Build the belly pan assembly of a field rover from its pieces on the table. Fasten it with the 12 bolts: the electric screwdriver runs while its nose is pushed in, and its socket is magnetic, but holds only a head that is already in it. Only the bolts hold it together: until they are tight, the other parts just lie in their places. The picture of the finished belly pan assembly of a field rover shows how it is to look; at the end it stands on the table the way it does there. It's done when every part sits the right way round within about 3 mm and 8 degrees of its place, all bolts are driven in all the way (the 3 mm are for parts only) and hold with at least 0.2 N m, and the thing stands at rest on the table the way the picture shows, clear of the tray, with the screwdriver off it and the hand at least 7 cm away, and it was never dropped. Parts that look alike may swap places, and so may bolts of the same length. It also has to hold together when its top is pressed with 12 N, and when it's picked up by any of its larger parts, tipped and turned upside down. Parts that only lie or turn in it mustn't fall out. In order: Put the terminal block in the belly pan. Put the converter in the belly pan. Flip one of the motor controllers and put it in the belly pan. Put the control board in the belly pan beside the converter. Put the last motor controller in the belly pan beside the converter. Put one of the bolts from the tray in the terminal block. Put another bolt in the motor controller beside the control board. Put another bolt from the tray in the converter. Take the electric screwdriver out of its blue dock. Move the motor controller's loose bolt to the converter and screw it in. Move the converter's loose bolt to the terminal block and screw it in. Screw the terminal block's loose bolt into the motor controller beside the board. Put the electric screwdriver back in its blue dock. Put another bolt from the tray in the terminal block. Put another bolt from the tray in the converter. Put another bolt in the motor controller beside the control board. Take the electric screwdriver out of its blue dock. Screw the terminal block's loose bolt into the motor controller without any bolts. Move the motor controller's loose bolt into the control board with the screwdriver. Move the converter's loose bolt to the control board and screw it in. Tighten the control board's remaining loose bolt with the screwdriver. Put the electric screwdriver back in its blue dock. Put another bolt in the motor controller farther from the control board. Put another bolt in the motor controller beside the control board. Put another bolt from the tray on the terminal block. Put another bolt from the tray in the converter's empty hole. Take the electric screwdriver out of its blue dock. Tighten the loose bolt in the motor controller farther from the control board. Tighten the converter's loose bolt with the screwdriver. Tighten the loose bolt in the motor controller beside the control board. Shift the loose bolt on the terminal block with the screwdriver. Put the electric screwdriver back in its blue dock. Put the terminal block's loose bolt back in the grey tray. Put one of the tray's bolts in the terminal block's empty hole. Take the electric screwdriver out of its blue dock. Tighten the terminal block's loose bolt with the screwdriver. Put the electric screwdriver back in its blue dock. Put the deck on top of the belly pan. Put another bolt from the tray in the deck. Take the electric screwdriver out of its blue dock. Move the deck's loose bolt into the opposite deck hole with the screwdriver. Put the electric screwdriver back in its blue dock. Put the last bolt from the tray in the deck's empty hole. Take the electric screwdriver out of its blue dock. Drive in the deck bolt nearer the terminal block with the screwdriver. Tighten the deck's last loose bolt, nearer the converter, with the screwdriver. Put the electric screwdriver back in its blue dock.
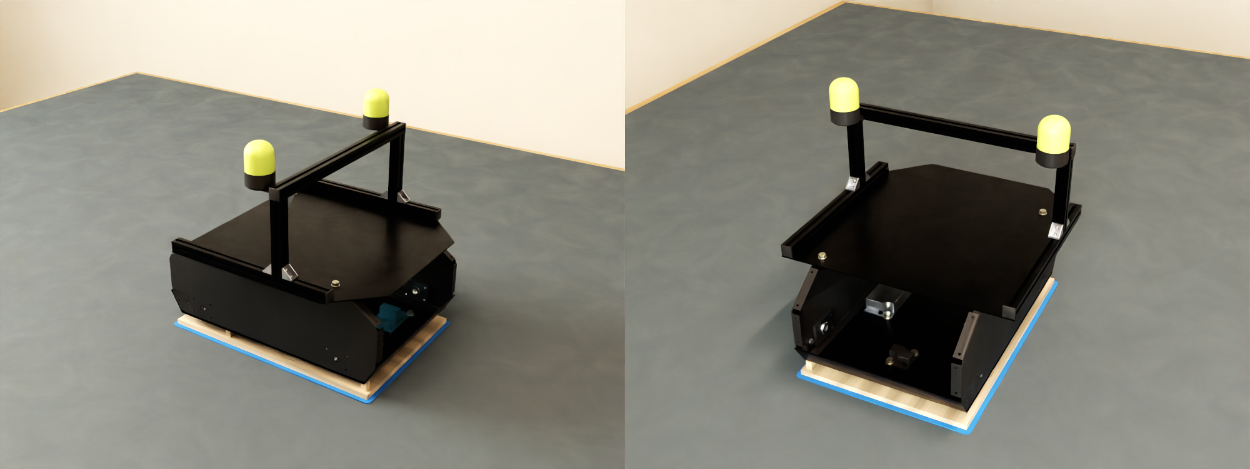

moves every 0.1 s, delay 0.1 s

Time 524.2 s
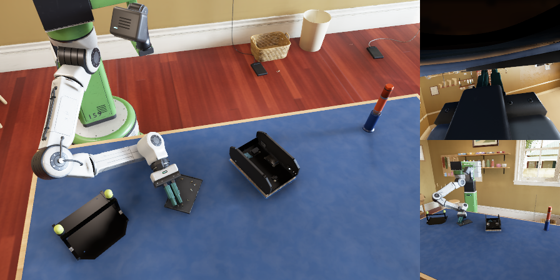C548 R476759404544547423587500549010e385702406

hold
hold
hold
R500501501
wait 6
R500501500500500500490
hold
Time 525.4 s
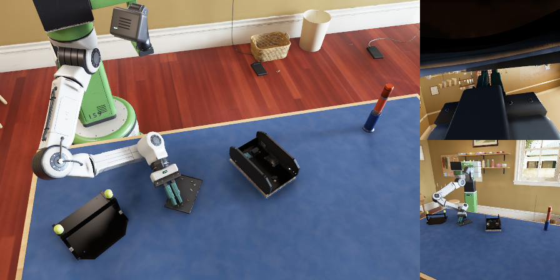C548 R476759405544546423587500550010e385702406

hold
hold
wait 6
R499501500501500500514
R499501500501500500504
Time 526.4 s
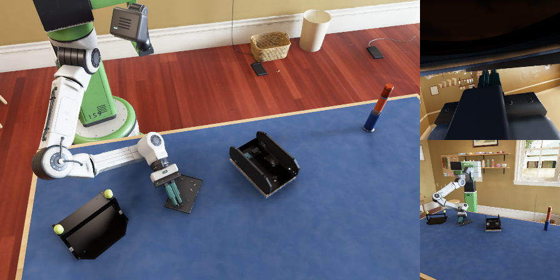C548 R476759405544546423587500550006e385702406

hold
R500501501
R500500501
hold
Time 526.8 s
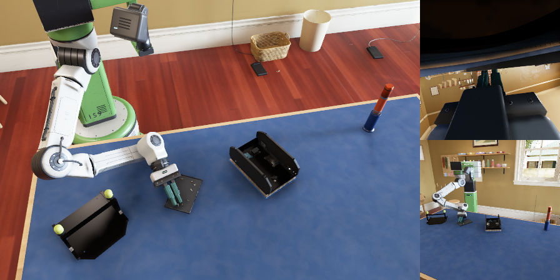C548 R476759405544547423587500550010e385702406

R499501501
hold
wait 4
R500501500500500501490
hold
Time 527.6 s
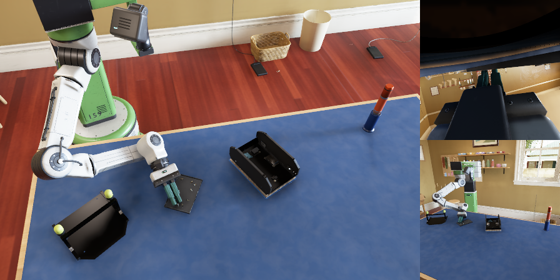C548 R476759405544547423587500550010e385702406

hold
hold
hold
R500501500
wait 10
R500499500
R502487501501500500500
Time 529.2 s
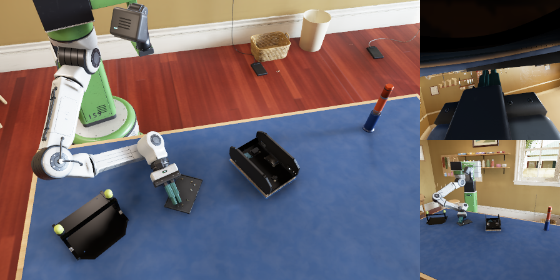C548 R476759405544547423587501550005e385702406

R506474502502501500500
R517466505504501502500
R529464508507501503500
R536465511508502503500
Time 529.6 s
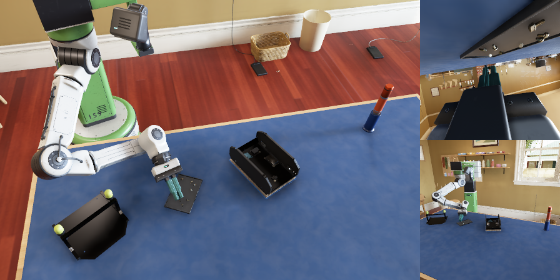C548 R479750406543550424587500549005e388699404

R538468513509502503500
R541473514510502504500
R544478514511502504500
R547484515511502505500
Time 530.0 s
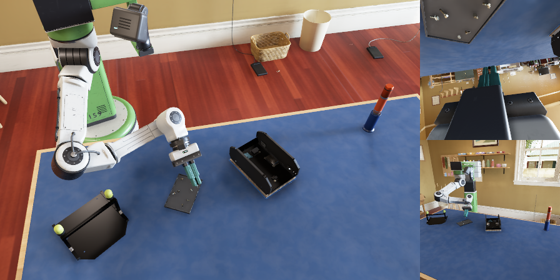C548 R496737411537562431589498546005e404696404

R548489516511502505500
R549494517511502505500e550492513
R548497518512503504500
R550498517512503504500
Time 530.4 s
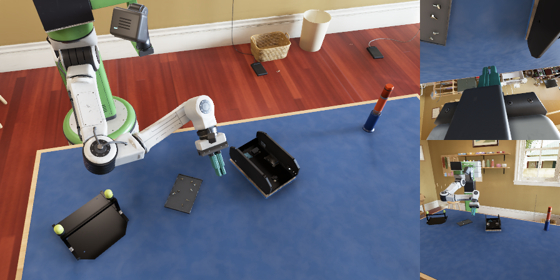C548 R516732418530575441590498543005e426693408

R551498516511502505500
R551499515511502505500
R550499515511503505500
R550500515511503505500
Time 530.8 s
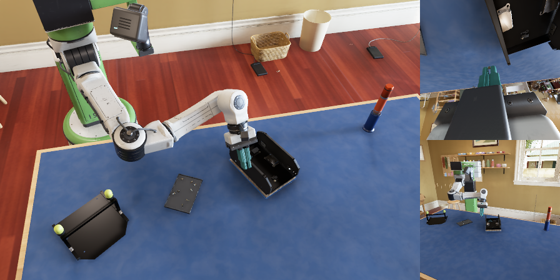C548 R538732425521586454592498539005e447690419

R549502515511503505500
R543510514509503504500
R536520512507502503500e535489543
R523531507504501502500
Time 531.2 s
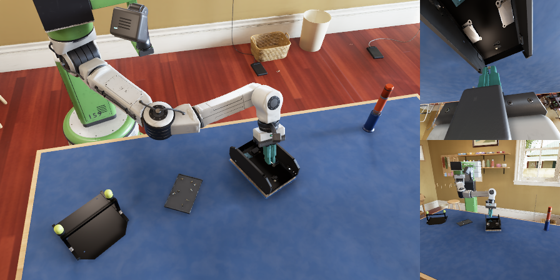C548 R558734432511594469594500534005e467685436

R509540502
R501541499
R500530497
R500516498
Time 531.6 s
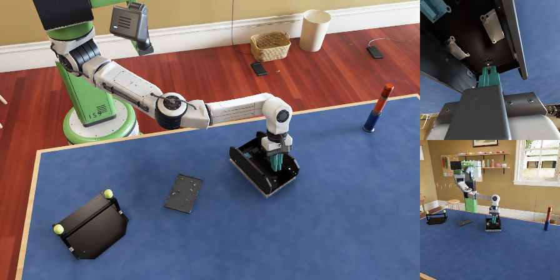C548 R564749435509596472594501533005e473688447

hold
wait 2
R500500500
hold
hold
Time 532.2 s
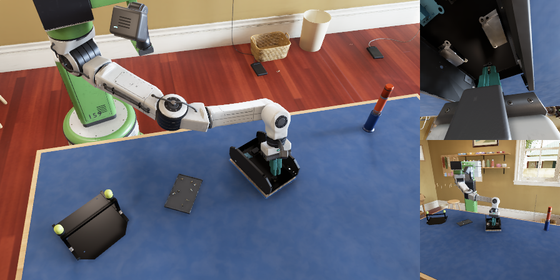C548 R564753434509596472594500533005e473690448

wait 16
R500502500
R500504500
R500505500
R500504500
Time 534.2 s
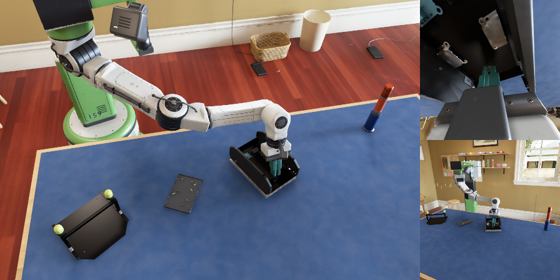C548 R564754434509596472594500533005e473690449

R500503500
R501502500
hold
hold
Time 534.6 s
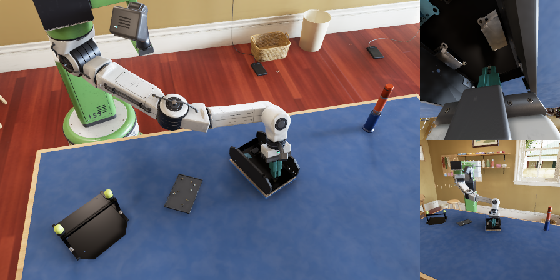C548 R564756434509596472594500533005e473691450

hold
hold
hold
hold
R499500500
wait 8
R500501500
R500502500
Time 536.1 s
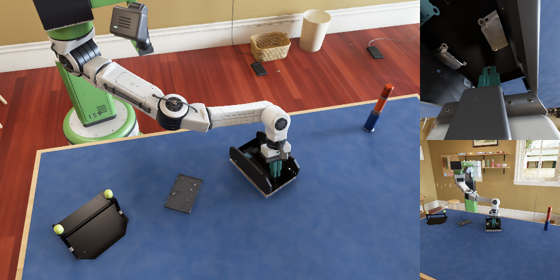C548 R564756434509596472594500533005e473691450

hold
R500501500
R500501499
hold
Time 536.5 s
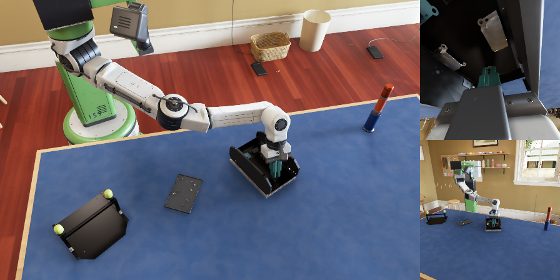C548 R564757434509595472594500533005e473691450

hold
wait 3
R500500500501500500514
R500500500501500500504
hold
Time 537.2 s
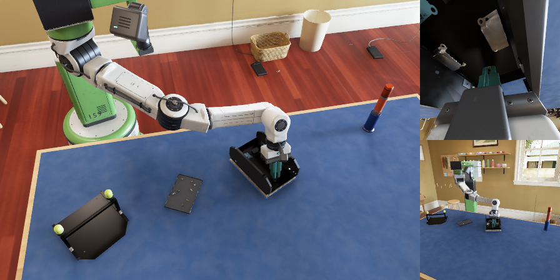C548 R564757434509596472594500533005e473691450

R500498501
hold
R500496500
R499496499
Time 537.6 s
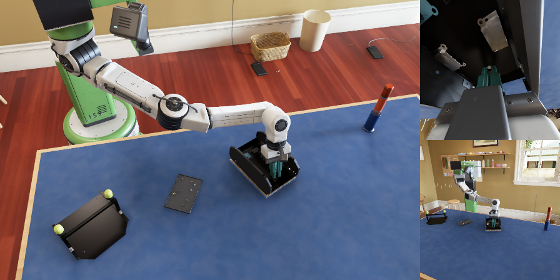C548 R564757434509596473594500533008e473691450

R499496499
hold
hold
R500500500
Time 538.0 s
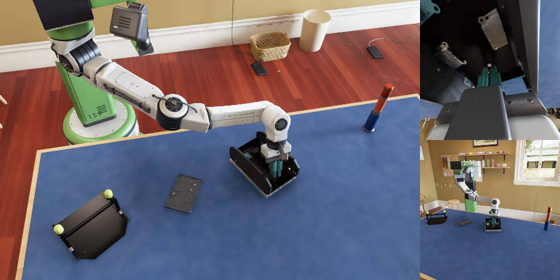C548 R564756434509596473594500533008e473691450

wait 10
R500499500
R500488501e499492493
R500473501
R499458501499499499500
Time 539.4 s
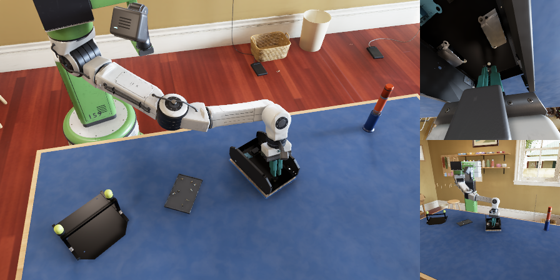C548 R564750434509596473594500533008e473688447

R497452502
R487461499497497498500
R477475497494495495500
R468485496493494494504
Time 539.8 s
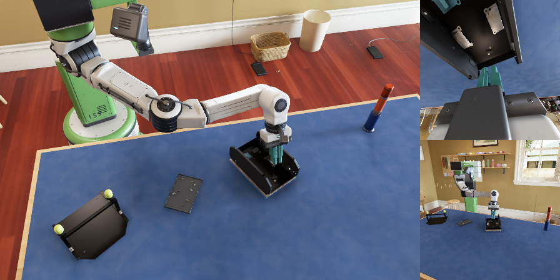C548 R561735434514594469593498536008e470683440

R460492496491492492500
R453497495489491491500
R449499496487491491500
R448499497486491491497
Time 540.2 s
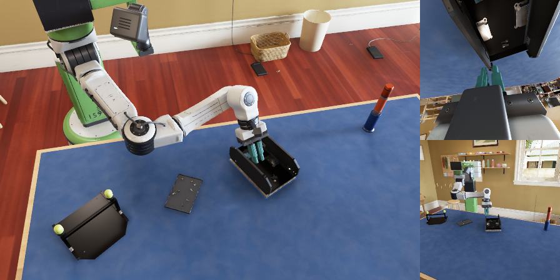C548 R540731432532584457587493549012e446690418

R446500497486491491500
R446501497486491491500
R449507498486492492507
R451516498486493493500
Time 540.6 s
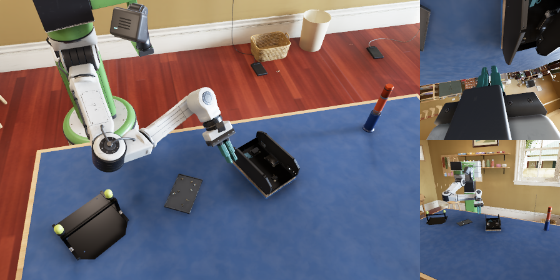C548 R521731430547571447579492560008e429694410

R456525498486493493500
R461531499487494494500
R465535498489496495500
R470536497491496495500
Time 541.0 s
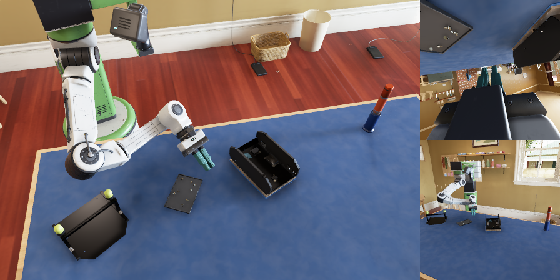C548 R503742429558554440573498568009e411699406

R477533495494497497500
R484528495497499499500
R492517496
hold
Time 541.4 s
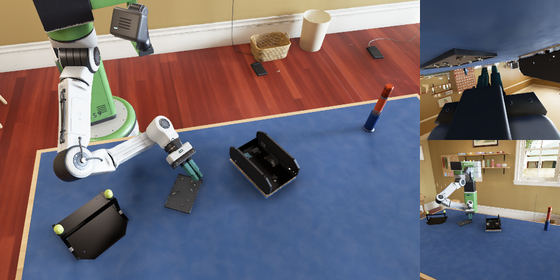C548 R493755427562547438571500571009e400705407

hold
hold
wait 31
R498500498
R493500494
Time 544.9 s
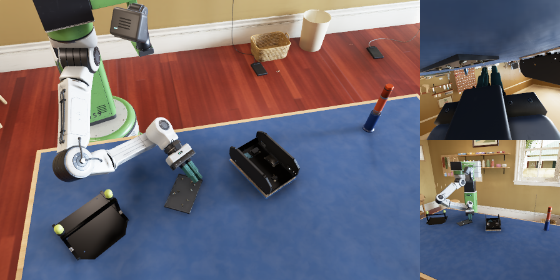C548 R493755427562547437571500570009e400705407

R489500490
R488500489499501500500
R489501489
R492502492
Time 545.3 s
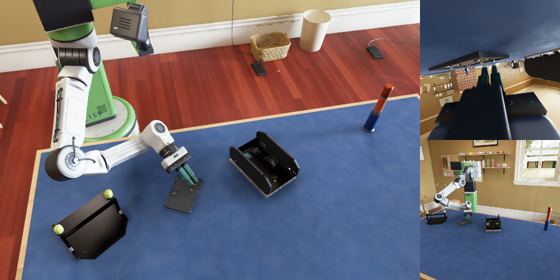C548 R489756422562547437572501570009e394702405

R495503494
R498504497
R499504498
R500504499
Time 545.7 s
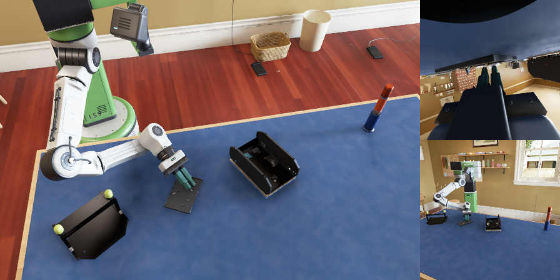C548 R487757421562547436572501570009e392702405

R500504500
R500504501
hold
R500501500
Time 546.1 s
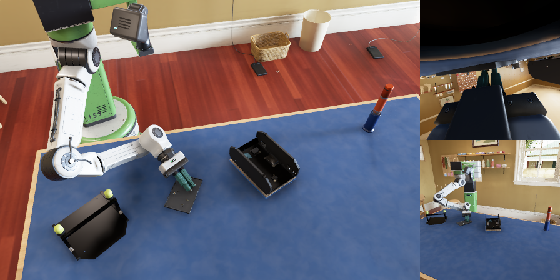C548 R487759421562547436572501570009e393703406

hold
hold
hold
hold
R500500500500500500491
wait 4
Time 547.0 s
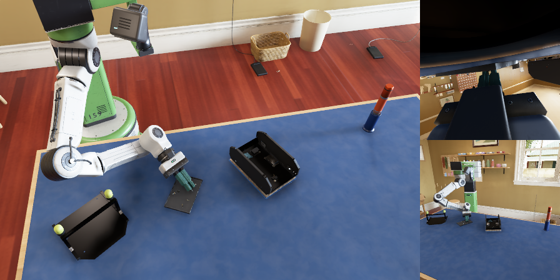C548 R487759421562547437572500570005e392703406

hold
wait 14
R501493501
R502480502501500501500
R508469505502499503500
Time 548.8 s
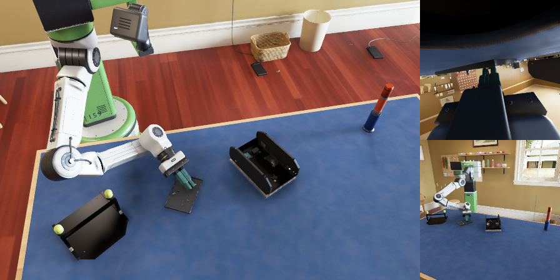C548 R487757421561547437572501570005e393702405

R516464511503499505500
R523463517505499506500
R526464520506498507500
R529469522506498508500
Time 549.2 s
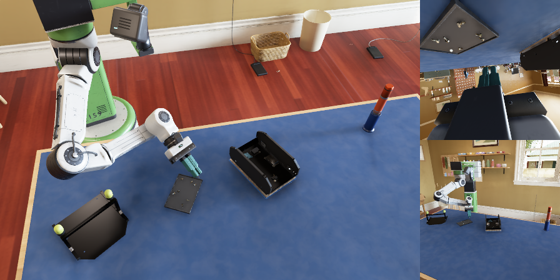C548 R495742426559555441570502571005e399696403

R533474525507498509500
R536481527508497510500e547484506
R536488529509496511500
R537493530509496511500
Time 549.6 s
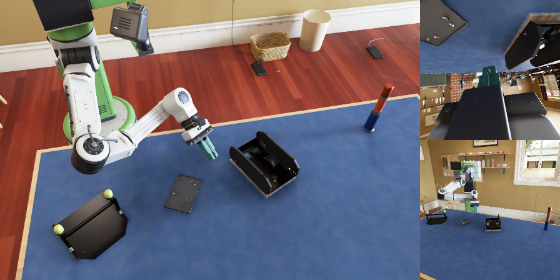C548 R511732439551571451566504575005e423687406

R538497530509496511500
R539499530510496511500
R540500530510496510500
R541500530510496510500
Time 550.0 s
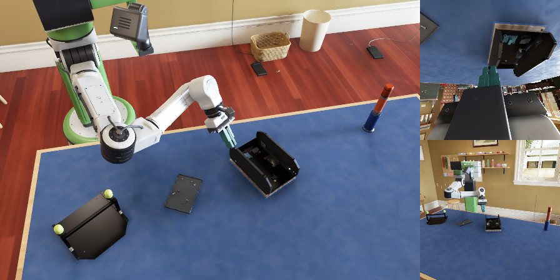C548 R526731450542583463562504578005e437685411

R541500530510496510500
R537507528509496509500
R530521523508496507500
R519533515505497504500
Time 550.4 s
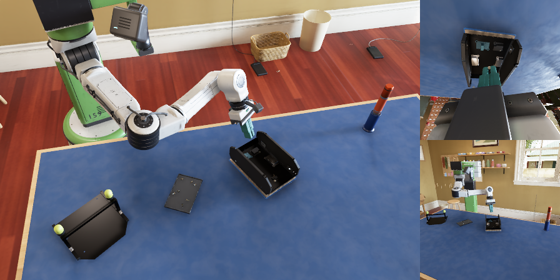C548 R542734462530593477557502582005e455683423

R508541506
R501539500e498518504
R498531498
R498518498
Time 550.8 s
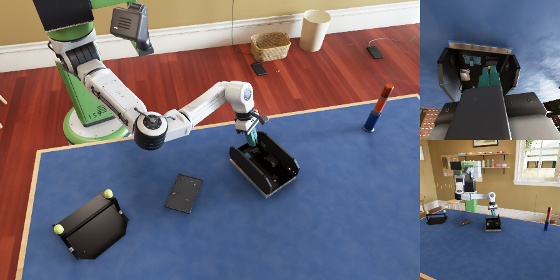C548 R546750465528594481555501583005e458690428

R499508499
hold
R500500500
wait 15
R500501500
R499503501
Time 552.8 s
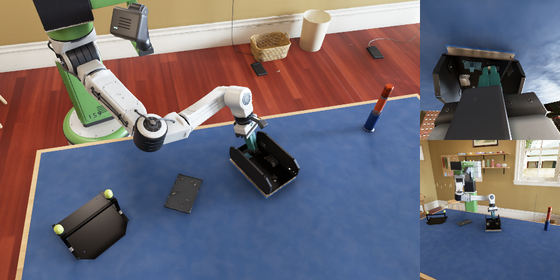C548 R546753465529594481555500583005e457693429

R499505501
R499505501
R500505500
R500503500
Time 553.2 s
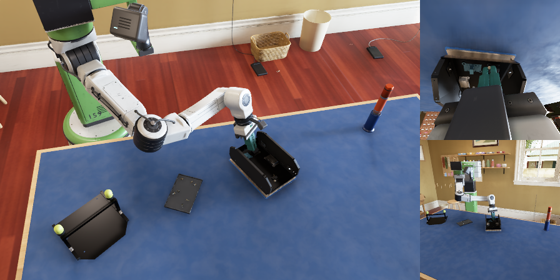C548 R545755465529594481555500583005e457694429

hold
R499500500
hold
R500500500
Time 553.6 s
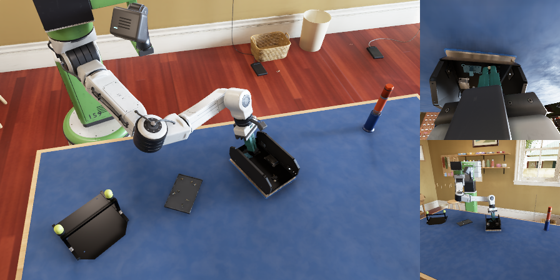C548 R545756465529594481555500583005e457694429

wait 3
R500500500
hold
R499501500
R500501499
R501501499
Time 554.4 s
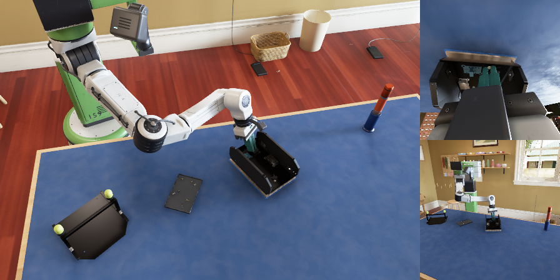C548 R545756465529594481555500583005e457695429

hold
R500500500
R500500500
hold
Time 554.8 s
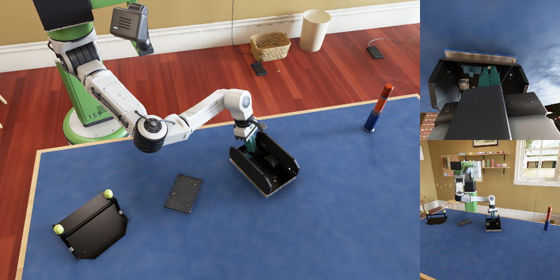C548 R545757465529594481555500583005e457695429

hold
hold
hold
hold
R500500500501500500514
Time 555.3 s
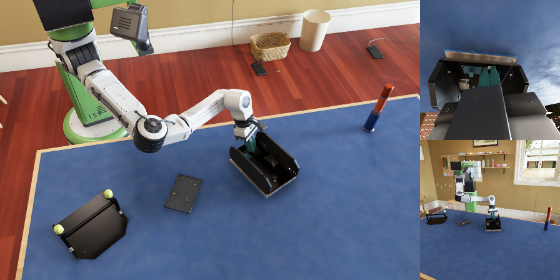C548 R545757465529594481555500583005e457695429

R500500500501500500504
hold
R500499500
R500497500
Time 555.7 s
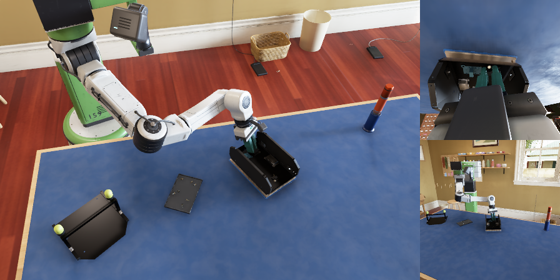C548 R545757464529594481555500583010e457695429

R501495501
R500495500
hold
hold
